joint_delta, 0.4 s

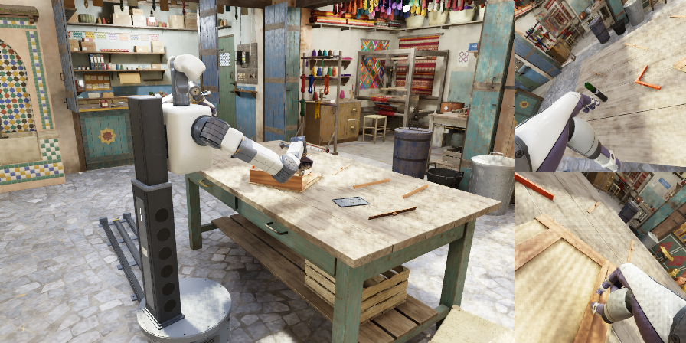R joints 55 19 -49 70 41 -64 17, 706 -99 48, -1 4 -100, 94 34 1, 5, tips 15 32 125, 15 61 126, 7 45 64, -10 42 57, -21 41 52. L joints 46 84 -19 113 73 -88 37, 480 461 304, 0 0 -100, -97 -25 0, 96, tips 15 12 123, 21 -106 124, 4 -106 125, -13 -107 122, -28 -104 102. Torso joints 629. Base. Camera -680 -1364 609, 62 73 -28, 76 -65 -1

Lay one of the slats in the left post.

R489505500503498509499495t501508497i501492498m500500499r500500500l500500500 B500500500
